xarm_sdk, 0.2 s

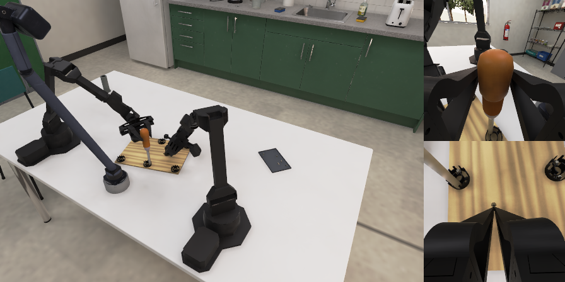R 237 -81 795, -17 51 -84, 96 28 -3, 2. L 156 -52 932, -39 -91 -13, -92 39 0, 37. Camera -491 -757 1633, 68 40 -62, 52 -86 0
right.set_servo_cartesian([236.6, -80.8, 794.7, -178.3, -32.8, 105.5])
right.set_gripper_position(22)
left.set_servo_cartesian([155.7, -51.8, 932.0, -179.0, -82.7, -114.0])
left.set_gripper_position(470)

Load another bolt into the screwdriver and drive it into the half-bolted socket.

right.set_servo_cartesian([235.4, -76.0, 786.4, -178.6, -32.8, 105.6])
right.set_gripper_position(0)
left.set_gripper_position(417)
